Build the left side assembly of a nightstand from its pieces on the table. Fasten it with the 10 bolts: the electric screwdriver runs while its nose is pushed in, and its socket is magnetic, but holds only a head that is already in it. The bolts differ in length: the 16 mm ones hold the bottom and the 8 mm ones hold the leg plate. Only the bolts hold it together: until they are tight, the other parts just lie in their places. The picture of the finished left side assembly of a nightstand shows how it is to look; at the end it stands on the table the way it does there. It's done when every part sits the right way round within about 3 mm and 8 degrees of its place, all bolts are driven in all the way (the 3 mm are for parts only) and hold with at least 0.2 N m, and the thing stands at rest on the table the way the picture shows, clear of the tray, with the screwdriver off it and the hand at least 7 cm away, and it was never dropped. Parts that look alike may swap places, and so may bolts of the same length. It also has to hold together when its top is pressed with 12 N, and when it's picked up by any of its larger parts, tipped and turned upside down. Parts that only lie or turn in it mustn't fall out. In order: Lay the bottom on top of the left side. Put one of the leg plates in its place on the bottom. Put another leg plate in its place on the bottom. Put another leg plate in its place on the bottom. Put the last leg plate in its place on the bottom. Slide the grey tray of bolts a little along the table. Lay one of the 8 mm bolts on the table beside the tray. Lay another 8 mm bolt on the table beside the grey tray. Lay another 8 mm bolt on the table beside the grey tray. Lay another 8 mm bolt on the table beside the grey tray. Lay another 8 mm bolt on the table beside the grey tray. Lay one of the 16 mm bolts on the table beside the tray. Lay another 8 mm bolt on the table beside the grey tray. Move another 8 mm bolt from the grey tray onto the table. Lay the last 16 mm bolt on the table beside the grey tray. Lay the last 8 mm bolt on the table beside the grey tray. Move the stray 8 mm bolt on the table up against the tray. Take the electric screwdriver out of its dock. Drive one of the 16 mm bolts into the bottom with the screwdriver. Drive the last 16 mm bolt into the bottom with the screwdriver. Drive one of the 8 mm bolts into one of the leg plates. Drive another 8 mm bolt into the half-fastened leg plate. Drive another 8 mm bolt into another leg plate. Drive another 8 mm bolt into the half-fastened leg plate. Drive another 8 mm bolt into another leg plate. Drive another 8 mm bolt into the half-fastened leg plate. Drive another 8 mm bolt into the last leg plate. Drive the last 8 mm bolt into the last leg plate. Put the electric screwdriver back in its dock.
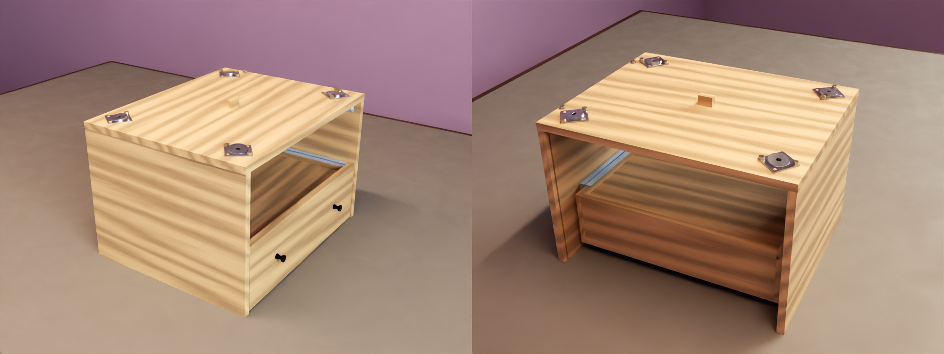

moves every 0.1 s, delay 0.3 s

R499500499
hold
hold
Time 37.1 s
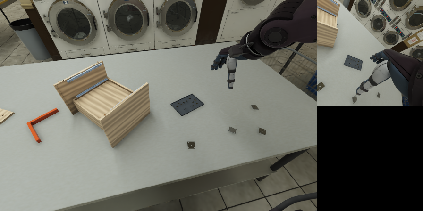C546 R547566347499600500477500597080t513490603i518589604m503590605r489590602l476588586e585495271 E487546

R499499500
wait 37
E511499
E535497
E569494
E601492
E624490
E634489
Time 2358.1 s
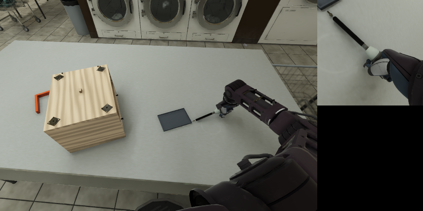C551 R581651354533584457483550585000t530553586i517530559m505529559r493526555l482525553e590584292 E474551

R497499499
R497499499
R497499499l500509486
R496499499
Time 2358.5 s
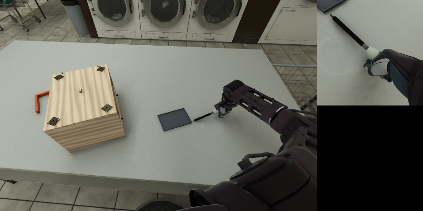C551 R579651354533584457483550585000t530553586i516530559m505529559r493526555l482525553e591582293 E474551

R496499498i501509487m500509491
hold
R498499499
hold
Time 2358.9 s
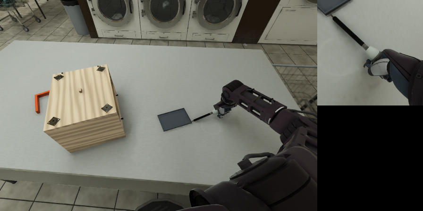C551 R578651354533584457483550585000t529553586i516530559m505529559r493526555l482525553e591582293 E474551

hold
hold
hold
Rl501509486
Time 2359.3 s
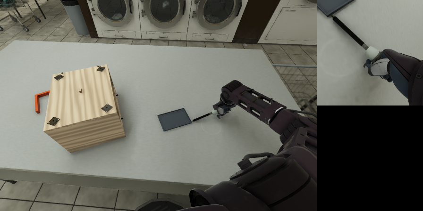C551 R577651353533584457483550585000t529553586i516530559m505529559r493526555l482525553e591582293 E474551

hold
hold
hold
R499499499l500509486
R498499499
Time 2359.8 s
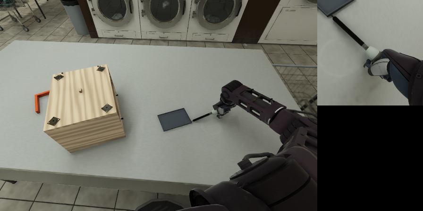C551 R577651353533584457483550585000t529553586i516530559m505529559r493526555l482525553e591582293 E474551

Rr498510490
Ri502509487
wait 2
Ri501509487
Rr499511492
Rm499510492
hold
Rr499511493
R499498499499500499500
R498498498495501498500e496498507
R497498497492503497500
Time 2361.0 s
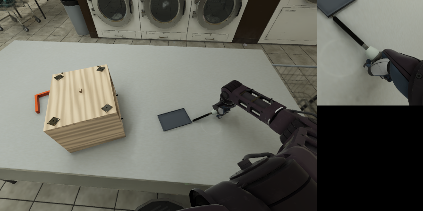C551 R577651353533584457483550585000t530553586i517530559m504529559r493525554l482525554e591582293 E474551

R497497496490504497500e491498514
R497497496490504497500m500509491e490496515
R497497496490504497500l499508486e490494516
R496498496490504497500e490490518
